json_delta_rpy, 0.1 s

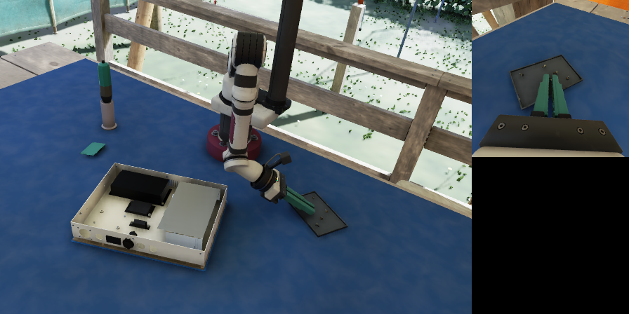R 130 321 24, -41 74 -53, 88 48 0, 6. Camera 969 546 768, -71 -39 -58, -54 84 9

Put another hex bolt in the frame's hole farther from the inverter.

{"arm": {"position": {"x": 0.1, "y": -0.2, "z": -0.3}, "grip": 0.01}}
